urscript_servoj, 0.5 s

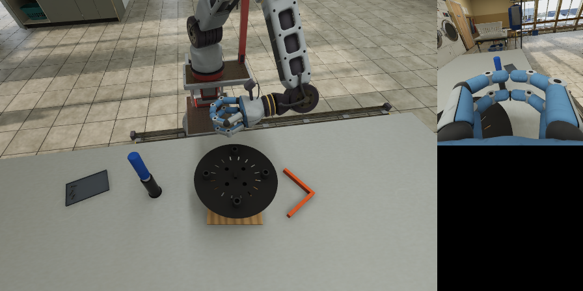R joints -22 42 99 -66 95 -122, 827 -30 275, -1 -98 -19, -100 2 -7, 1, tips 18 -9 129, 18 8 129, -18 9 129, -18 -9 129. Torso joints 380. Base. Camera 1235 -47 672, -62 6 -78, 13 99 -3
servoj([-0.3842, 0.7262, 1.7362, -1.1444, 1.6648, -2.1216])
rq_move(253)
set_thumb([0.018, -0.009, 0.129])
set_index([0.018, 0.008, 0.129])
set_middle([-0.018, 0.009, 0.129])
set_ring([-0.018, -0.009, 0.129])
set_torso([0.380])
set_base([0.000, 0.000, 0.0000])

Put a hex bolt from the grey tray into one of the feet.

servoj([-0.4779, 0.8276, 1.6765, -1.2930, 1.7034, -2.1786])
rq_move(254)
set_index([0.018, 0.008, 0.128])
set_middle([-0.018, 0.007, 0.128])
set_ring([-0.018, -0.008, 0.128])
set_base([0.000, 0.000, -0.0001])
